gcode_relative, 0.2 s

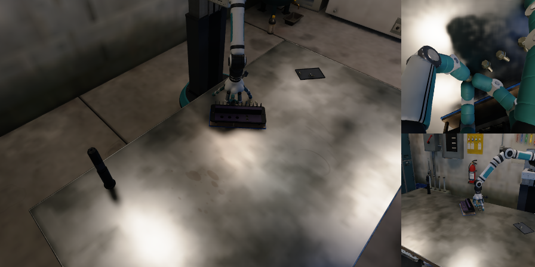R 503 -447 10, -2 3 -100, 63 -78 -4, 8, tips 0 -11 131, 94 -30 142, 8 10 132, -8 10 132, -103 -33 138. Base. Camera 1110 -1314 973, -45 46 -76, 72 69 -1

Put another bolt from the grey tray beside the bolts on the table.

G91 G1 X-0.6 Y-0.7 Z-3.1 A0.0 B0.0 C0.0 S5.5
M100 (thumb) 0.0 -1.3 0.4
M100 (index) 1.3 -0.8 -0.8
M100 (ring) 0.2 1.3 0.3
M100 (little) -1.1 0.2 -0.9
